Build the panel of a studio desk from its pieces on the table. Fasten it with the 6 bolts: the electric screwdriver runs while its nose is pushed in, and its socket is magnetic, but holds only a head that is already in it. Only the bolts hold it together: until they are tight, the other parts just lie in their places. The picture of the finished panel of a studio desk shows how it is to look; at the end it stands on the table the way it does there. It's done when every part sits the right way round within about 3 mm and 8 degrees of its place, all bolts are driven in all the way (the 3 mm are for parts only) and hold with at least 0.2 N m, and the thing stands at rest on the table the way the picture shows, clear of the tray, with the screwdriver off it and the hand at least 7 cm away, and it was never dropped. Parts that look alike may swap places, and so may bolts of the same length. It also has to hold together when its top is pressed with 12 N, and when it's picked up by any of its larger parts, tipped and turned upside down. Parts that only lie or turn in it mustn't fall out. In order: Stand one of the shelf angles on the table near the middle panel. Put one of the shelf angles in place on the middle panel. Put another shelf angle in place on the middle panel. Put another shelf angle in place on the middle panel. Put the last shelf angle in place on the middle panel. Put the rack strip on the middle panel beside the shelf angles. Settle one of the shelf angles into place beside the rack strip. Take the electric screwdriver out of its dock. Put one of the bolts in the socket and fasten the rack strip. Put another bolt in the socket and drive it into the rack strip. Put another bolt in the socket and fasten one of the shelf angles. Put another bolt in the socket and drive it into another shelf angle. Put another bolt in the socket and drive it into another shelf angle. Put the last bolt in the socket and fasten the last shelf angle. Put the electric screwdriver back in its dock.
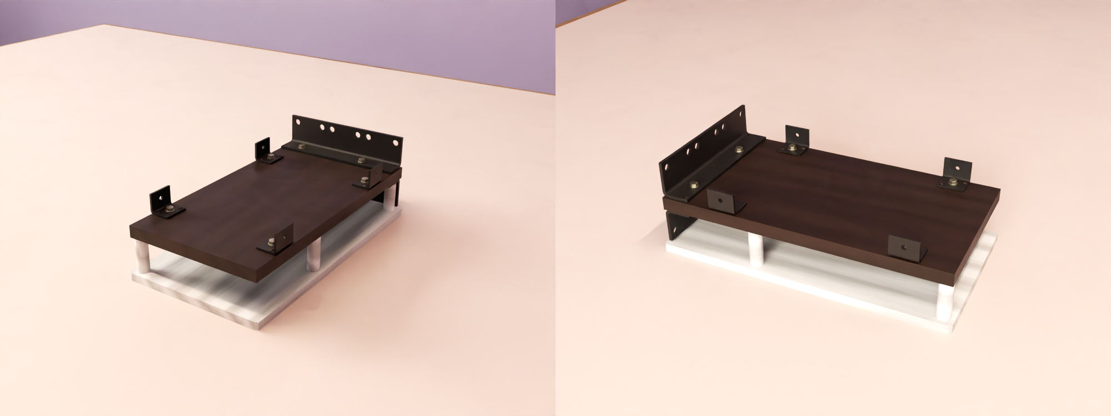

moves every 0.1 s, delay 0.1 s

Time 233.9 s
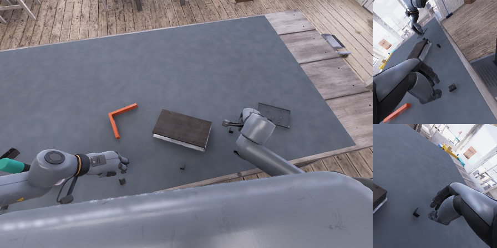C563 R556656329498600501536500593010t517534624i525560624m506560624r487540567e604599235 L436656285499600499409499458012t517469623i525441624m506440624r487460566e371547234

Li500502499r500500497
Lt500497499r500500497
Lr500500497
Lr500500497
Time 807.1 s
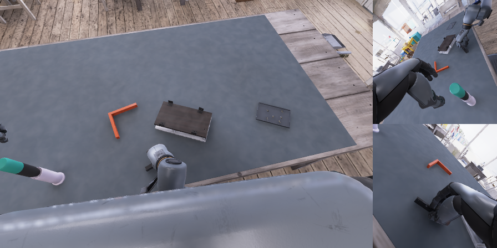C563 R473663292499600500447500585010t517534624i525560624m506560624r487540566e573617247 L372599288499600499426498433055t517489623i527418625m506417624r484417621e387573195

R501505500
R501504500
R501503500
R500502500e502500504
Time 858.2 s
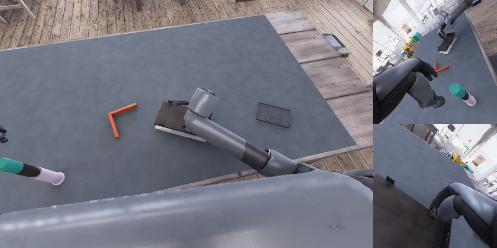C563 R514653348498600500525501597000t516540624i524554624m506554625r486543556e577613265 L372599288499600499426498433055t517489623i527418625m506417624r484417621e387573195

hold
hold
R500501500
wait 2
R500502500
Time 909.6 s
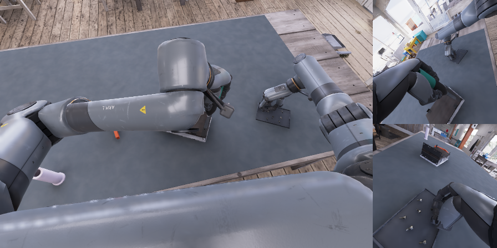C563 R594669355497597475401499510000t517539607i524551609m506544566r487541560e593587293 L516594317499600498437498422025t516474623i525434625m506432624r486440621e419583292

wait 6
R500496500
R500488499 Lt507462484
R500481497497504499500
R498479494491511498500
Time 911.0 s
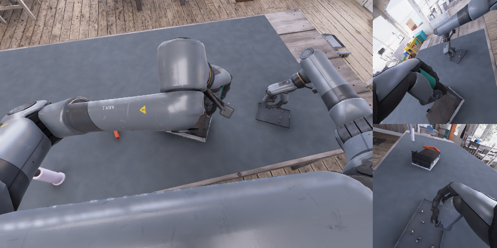C563 R592658351493589456407510535000t517539607i524551609m506544566r487541560e602587284 L516594317499600498437498422025t517474623i525434625m506432624r486440621e419583292

R493489488480523498500
R490491487480523500500
R486493485481523502500
R482495483481523503500
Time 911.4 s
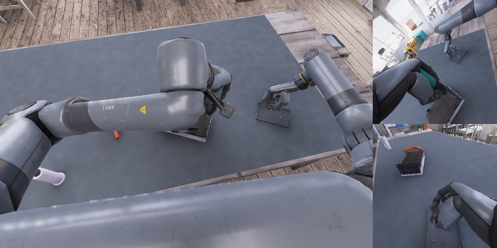C563 R588653345475573437424526560000t517539607i524551609m506544566r487541560e604588278 L516594317499600498437498422025t517474623i525434625m506432624r486440621e419583292

R479495482481523505500
R476495481481523507500
R473496479482522508500
R470498477483522510500e507507464
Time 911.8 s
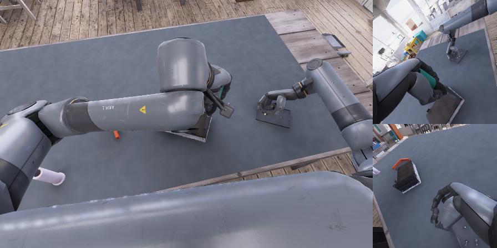C563 R577650337447551432445540573000t517539607i524551609m506544566r487541560e607592266 L516594317499600498437498422025t517474623i525434625m506432624r486440621e419583292

R466499475483523511500 L505500500
R463501475485523512500t502503498 L516504501500500499500
R461503475487522514500 L527508503
R461504476488521514500 L534510504501499498500t505462484
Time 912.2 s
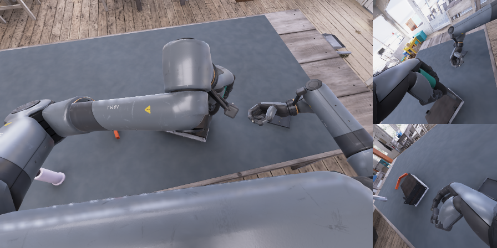C563 R562649327420525446463550578000t517539607i524551609m506544566r487541560e608596248 L521595317500600498437499422025t517474623i525434625m506432624r486440621e424583294

R461504476489520514500 L532511502
R460503475490519514500 L523512498m500516493
R462502476491518513500 L512511494500500499500
R467501479493515510500 L504510492
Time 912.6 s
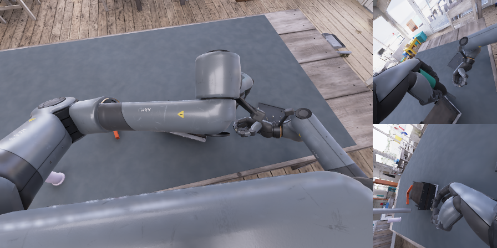C563 R546650319406502467474556579000t517539607i524550609m506544566r487541560e602599233 L532600318501600499438500422024t516474623i525434625m506432624r486440621e431584295

R477501485495510507500 L501508493
R490501493
hold
R500500500500500500500
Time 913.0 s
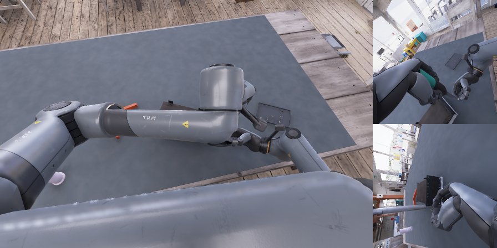C563 R536650313402489483480559578000t517539607i524550609m506544566r487541560e597601222 L534603316502600499438500422024t516474623i525434625m506432624r486440621e432586294

R500500500
hold
hold
hold
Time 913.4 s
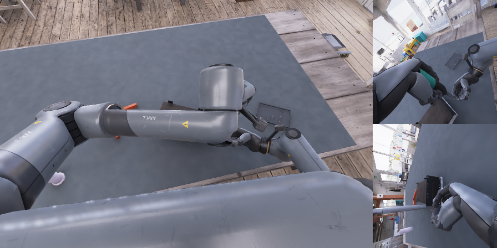C563 R536650313402489483480559578000t517539607i524550609m506544566r487541560e597601222 L534603316502600499438500422024t516474623i525434625m506432624r486440621e432586294

Lt507462484
hold
hold
Li498525491
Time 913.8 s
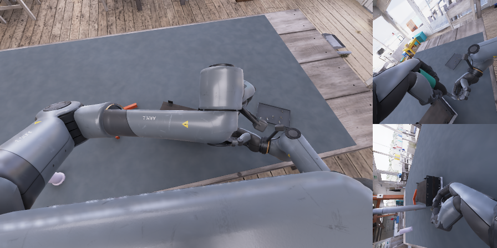C563 R536650313402489483480559578000t517539607i524550609m506544566r487541560e597601222 L534603316502600499438500422025t517474623i525434625m506432624r486440621e432586294

hold
hold
hold
Lt505462483
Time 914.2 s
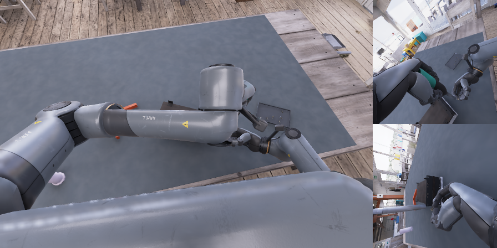C563 R536650313402489483480559578000t517539607i524550609m506544566r487541560e597601222 L534603316502600499438500422025t517474623i525434625m506432624r486440621e432586294

hold
hold
hold
hold
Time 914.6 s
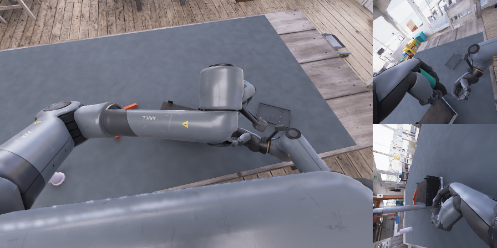C563 R536650313402489483480559578000t517539607i524550609m506544566r487541560e597601222 L534603316502600499438500422024t516474623i525434625m506432624r486440621e432586294

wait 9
Lt507462484
hold
hold
hold
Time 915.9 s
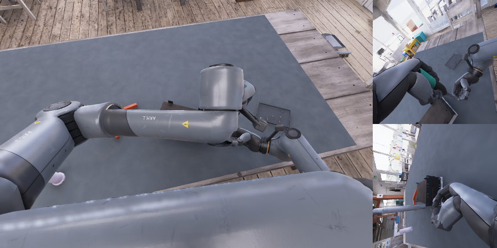C563 R536650313402489483480559578000t517539607i524550609m506544566r487541560e597601222 L534603316502600499438500422024t517474623i525434625m506432624r486440621e432586294

Rt502504498
Li498525490
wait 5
Lt505462483
L500500499
L500501498
L501502497
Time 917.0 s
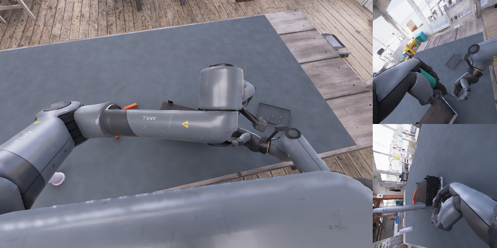C563 R536650313402489483480559578000t517539607i524550609m506544566r487541560e597601222 L534604315502600499438500422024t516474623i525434625m506432624r486440621e432586294

L501502497
L501502497
L501502497
L501502497
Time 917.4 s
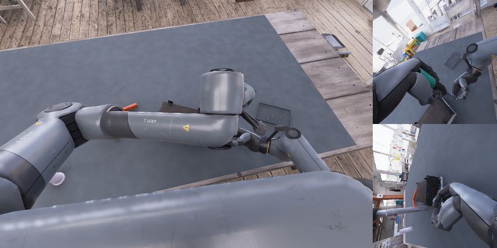C563 R536650313402489483480559578000t517539607i524550609m506544566r487541560e597601222 L534605314502600499438500422024t516474623i525434625m506432624r486440621e432587294

L500502497
R500499500 L500502497t507462484
L500501499
L500501500
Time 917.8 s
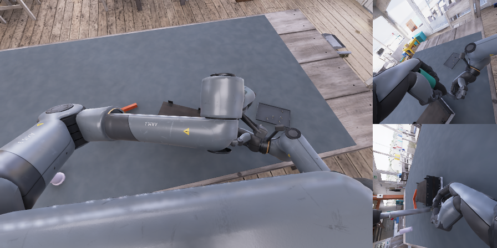C563 R536650313402489483480559578000t517539607i524550609m506544566r487541560e597601222 L534606313502600499438500422024t517474623i525434625m506432624r486440621e432587293

L499501500
hold
L499501499
L499502499
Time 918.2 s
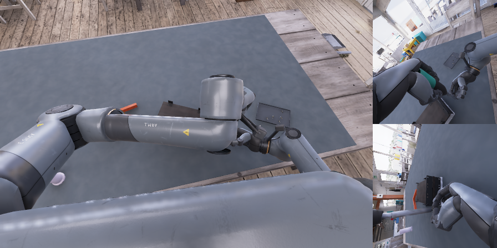C563 R537650313402489483480559578000t517539607i524551609m506544566r487541560e597601222 L534607313502600499438500422024t517474623i525434625m506432624r486440621e432588293

L500499500
L500498500
hold
hold
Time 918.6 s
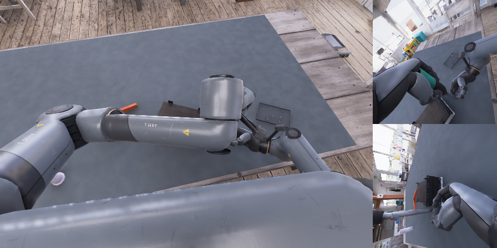C563 R536650313402489483480559578000t517540607i524551609m506544566r487541560e597601222 L534607313502600499438500422024t517474623i525434625m506432624r486440621e432588293

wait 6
L500499500500505500500
L500499500500513500500
L499499500500517500500t505462483
L499499499500518500500
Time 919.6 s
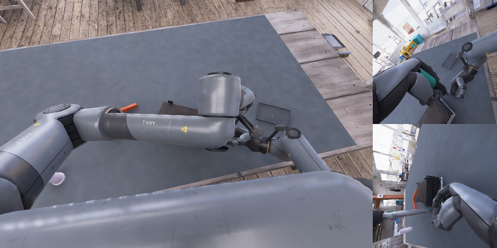C563 R536650313402489483480559578000t517540607i524551609m506544566r487541560e597601222 L534607313502600498431500428024t517474623i525434625m506432624r486440621e430587293

L500499499500518500500
L500499500500518500500t506462484
L499499500500518500500
L499500501499518500500
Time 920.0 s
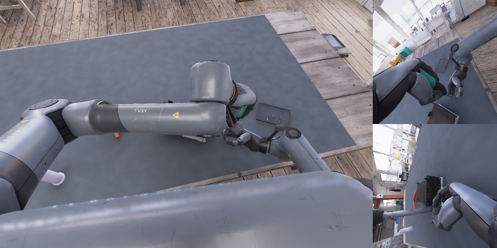C563 R536650313402489483480559578000t517540607i524551609m506544566r487541560e597601222 L534607314501600498412500452024t516474623i525434625m506432624r486440621e425582295

L498499501499518499500
L498499500500518499500
L500499499500518500500
L500500499500518500500
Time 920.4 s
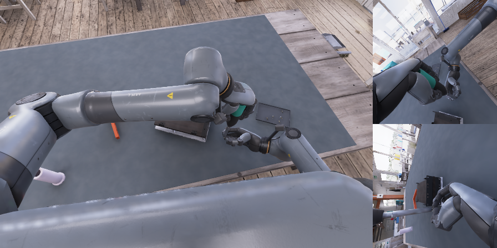C563 R537650313402489483480559578000t517540607i524551609m506544566r487541560e597601222 L534607314501600497402501478024t516474623i525434625m506432624r486440621e423578297

L500500500500518500500t507462484
L500499500500518500500
L499499500500518500500
L499499501499518500500
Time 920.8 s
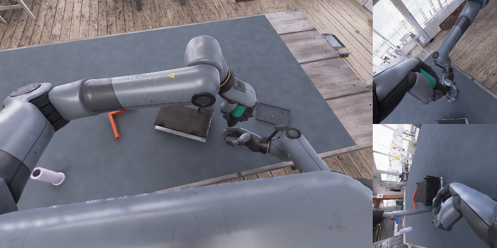C563 R536650313402489483480559578000t517540607i524551609m506544566r487541560e597601222 L535607314500600497400501506024t517474623i525434625m506432624r486440621e424574299

L500499501499518500500
L500499500500519500500
L500500500500519500500
L500499500500518500500
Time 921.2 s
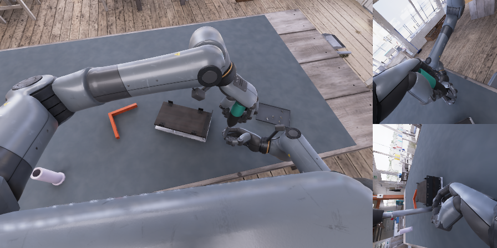C563 R536650313402489483480559578000t517540607i524551609m506544566r487541560e597601222 L535607315500600497406501533024t517474623i525434625m506432624r486440621e429572301

L500499500500513500500
hold
hold
L499499499
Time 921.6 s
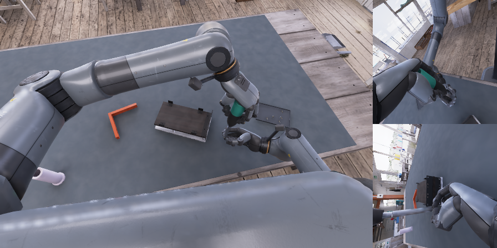C563 R536650313402489483480559578000t517540607i524551609m506544566r487541560e597601222 L536607315499600497412501547024t517474623i525434625m506432624r486440621e431571302

hold
Rt502503499 Le505513495
hold
hold
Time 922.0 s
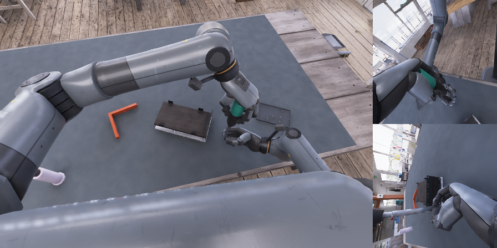C563 R536650313402489483480559578000t517540607i524551609m506544566r487541560e597601222 L536607315499600496412501547024t517474623i525434625m506432624r486440621e432575301

L500499497502500500500
L500500492505500500500
L500500487508500500500
L499500487508500500500
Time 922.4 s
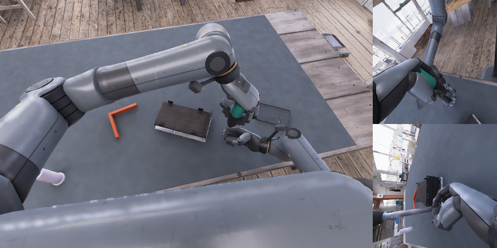C563 R537650313402489483480559578000t517540607i524551609m506544566r487541560e597601222 L536607313499600502412498547024t517474623i525434625m506432624r486440621e430575300

L499500490506496499500
L500499495503489499500
L499499500500484498500
L500499500500482498500
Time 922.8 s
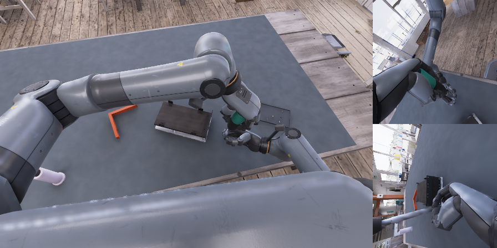C563 R536650313402489483480559578000t517540607i524551609m506544566r487541560e597601222 L535607310499600509408496540024t517474623i525434625m506432624r486440621e428576300

L501500499500482498500
L501499499500482498500
Ri500496498 L499499499500482497500
L499499500500482497500
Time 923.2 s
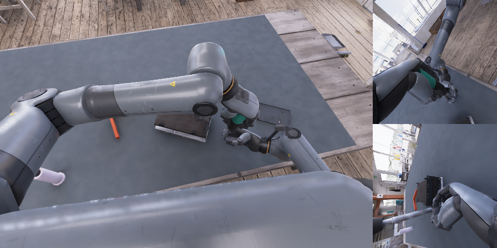C563 R536650313402489483480559578000t517540607i524551609m506544566r487541560e597601222 L535607310500600508401499510024t517474623i525434625m506432624r486440621e424580296

L500499500500482498500
Ri500496497 L500500499500482498500
L500500499500482498500
L501500499500482498500
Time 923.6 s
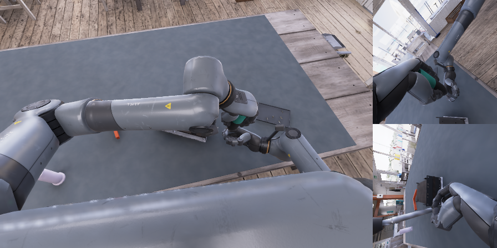C563 R536650313402489483480559578000t517540607i524551609m506544566r487541560e597601222 L534607309502600508402503482024t517474623i525434625m506432624r486440621e424586292

L500500498501482498500
L500500499501482498500
L500499500500482498500
L500499499500482498500
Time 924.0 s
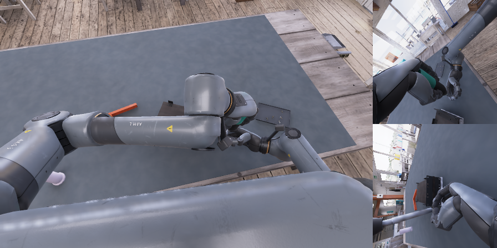C563 R537650313402489483480559578000t517540607i524551609m506544566r487541560e597601222 L534607309502600509410506456024t517474623i525434625m506432624r486440621e427591289

L500500499500482498500
L500500500500482498500
L500499500500482498500
L501499500500482499500t505462483
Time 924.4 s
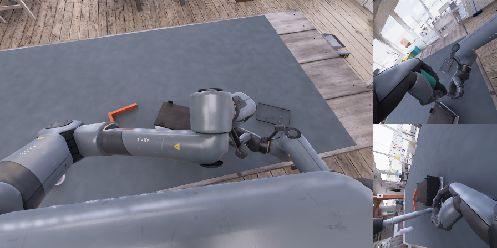C563 R536650313402489483480559578000t517540607i524551609m506544566r487541560e597601222 L534607309503600509426509433024t517474623i525434625m506432624r486440621e431596286

L501499500500487499500
L500500499500494499500
hold
hold
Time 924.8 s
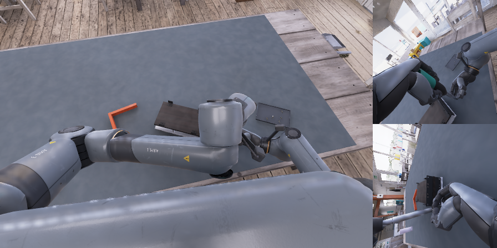C563 R536650313402489483480559578000t517540607i524551609m506544566r487541560e597601222 L534607308503599510438510422024t516474623i525434625m506432624r486440621e434598284

L499499500
Le506511489
hold
hold
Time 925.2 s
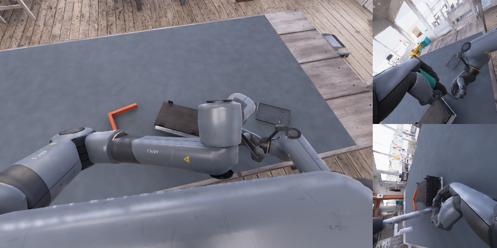C563 R536650313402489483480559578000t517540607i524551609m506544566r487541560e597601222 L534607308503599510438510422024t516474623i525434625m506432624r486440621e435600281

L500499499501500500500
L500500495503500500500
L499500493504500500500
L499500492505500500500
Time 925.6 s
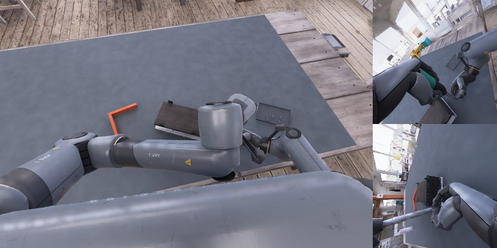C563 R536650313402489483480559578000t517540607i524551609m506544566r487541560e597601222 L534607307503599513438512423024t516474623i525434625m506432624r486440621e435600281

L500500494504505501500
L501500497502512503500
R500500500 L499499500500516503500
L499498501499518503500
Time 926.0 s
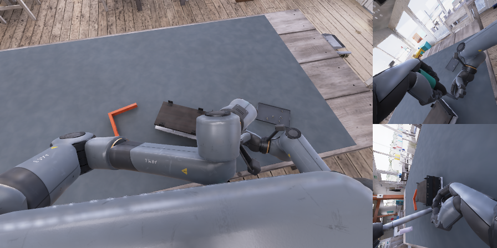C563 R536650313402489483480559578000t517540607i524551609m506544566r487541560e597601222 L534608305503598517429514431024t516474623i525434625m506432624r486440621e431598283

L499499500500518503500
L499499500500518503500
L500500500500518504500
L500500500500518503500
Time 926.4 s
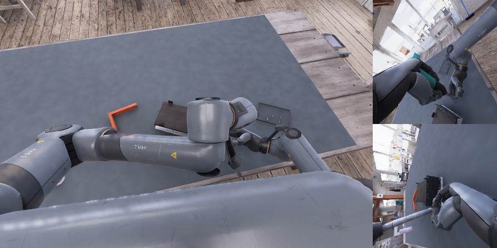C563 R537650313402489483480559578000t517540607i524551609m506544566r487541560e597601222 L534607306503599516412510453024t516474623i525434625m506432624r486440621e427594286

L499499500500518503500
L499499500500518503500
L499499500500518503500t507462483
L499499500500518503500
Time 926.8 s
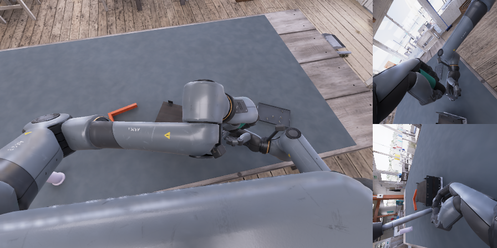C563 R537650313402489483480559578000t517540607i524551609m506544566r487541560e597601222 L534607306502599516402506479024t516474623i525434625m506432624r486440621e423588290

L500500501500517503500
L501500500500517504500
L500499500500518504500
Rt502502499 L499499500500518503500
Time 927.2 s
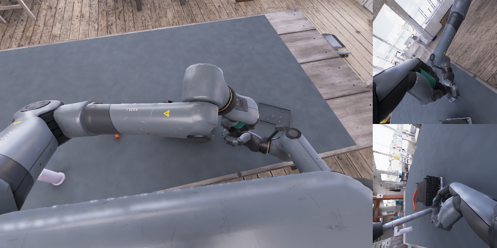C563 R537650313402489483480559578000t517540607i524551609m506544566r487541560e597601222 L535607307501599515400500506024t518474623i525434625m506432624r486440621e423581295

L499499501500518503500
L499499500500518503500
L500499500500517503500
L500499500500517503500
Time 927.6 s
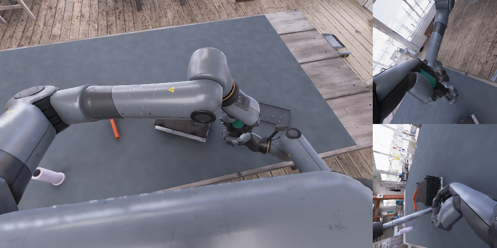C563 R537650313402489483480559578000t517540607i524551609m506544566r487541560e597601222 L535607307501599515406496533024t518474623i525434625m506432624r486440621e425575299

L500499500500513502500
L500499500500506501500
Lt505462483
hold
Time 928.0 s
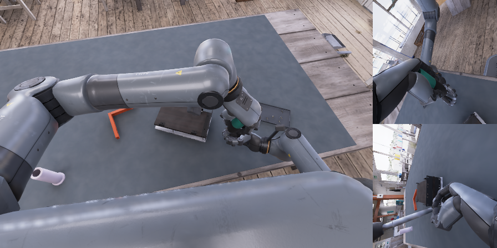C563 R537650313402489483480559578000t518540607i524551609m506544566r487541560e597601222 L535607307501599515412493547024t518474623i525434625m506432624r486440621e427573300

Ri500495497
Le505519492
hold
hold
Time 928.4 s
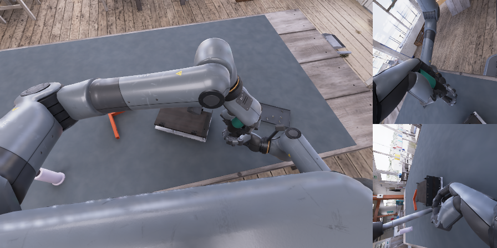C563 R537650313402489483480559578000t518540607i524551609m506544566r487541560e597601222 L535607307501599515412493547024t517474623i525434625m506432624r486440621e428578298

Ri500496497r500501499
Rt501501500i500497498
Rm500500501r500500501
Ri500498498m500500502
Rt501500500r500499502 Lt504462484
